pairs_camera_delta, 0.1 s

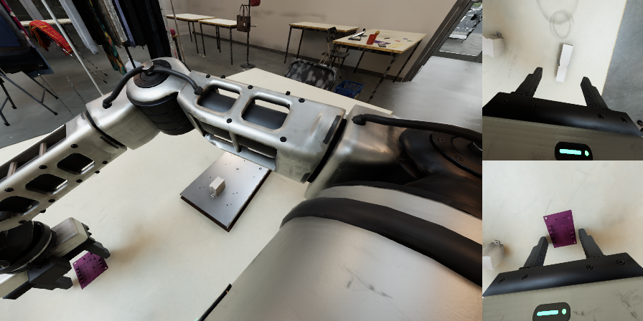R -331 226 342, 0 69 72, 65 -54 53, 60. L -573 305 163, 0 70 72, -89 32 -32, 75. Base. Head -43 46. Camera 424, 0 -69 -72

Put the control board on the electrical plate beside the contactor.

R: position x=+0 y=+3 z=+3 rotation rx=+0.0 ry=-0.1 rz=+0.0 | head pan=+0.1 tilt=+0.0
